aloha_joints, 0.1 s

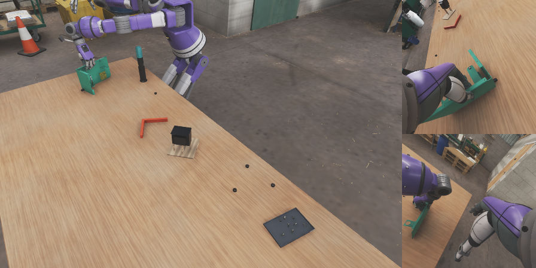R joints 119 53 -42 118 -104 113 -128, 471 -220 384, 0 0 -100, 100 0 0, 96, tips 15 -12 123, 21 106 124, 4 106 125, -13 107 122. L joints 122 -9 -101 39 90 -101 153, 603 -28 122, 9 -29 -95, 27 -92 30, 0, tips 15 -42 124, 21 -52 125, 5 -53 126, -13 -52 121. Torso joints 366. Base. Camera 950 1562 845, -46 -60 -65, -79 61 0
[2.123, -0.149, -1.762, 0.674, 1.572, -1.759, 2.662, 0.00, 0.015, -0.042, 0.124, 0.021, -0.052, 0.125, 0.005, -0.053, 0.126, -0.013, -0.052, 0.121, 2.074, 0.926, -0.735, 2.058, -1.817, 1.968, -2.228, 1.00, 0.015, -0.012, 0.123, 0.021, 0.106, 0.124, 0.004, 0.106, 0.125, -0.013, 0.107, 0.122, 0.366, 0.000, 0.000, 0.000]

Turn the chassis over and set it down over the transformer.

[2.145, -0.141, -1.743, 0.686, 1.579, -1.777, 2.669, 0.00, 0.021, -0.080, 0.102, 0.019, -0.032, 0.114, 0.005, -0.038, 0.118, -0.011, -0.046, 0.118, 2.075, 0.927, -0.734, 2.061, -1.815, 1.969, -2.226, 1.00, 0.015, -0.012, 0.123, 0.021, 0.106, 0.124, 0.004, 0.106, 0.125, -0.013, 0.107, 0.122, 0.366, 0.000, 0.000, 0.000]
